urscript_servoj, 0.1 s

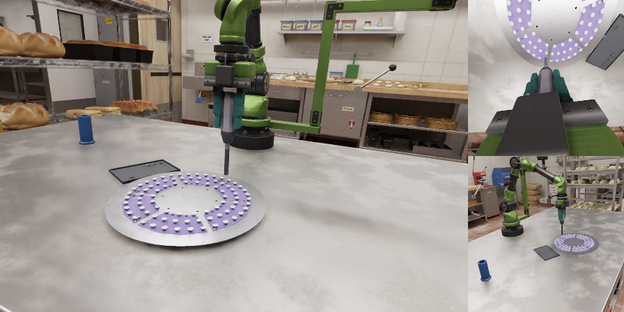R joints -1 19 14 102 -25 71 -10, 398 83 152, 0 0 -100, 12 -99 0, 30. Camera 933 319 263, -88 -36 -30, -39 92 5
servoj([-0.0121, 0.3288, 0.2367, 1.7743, -0.4349, 1.2346, -0.1821])
rq_move(173)

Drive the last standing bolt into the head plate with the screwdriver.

servoj([0.0628, 0.3142, 0.2434, 1.7921, -0.4217, 1.1984, -0.3774])
rq_move(254)
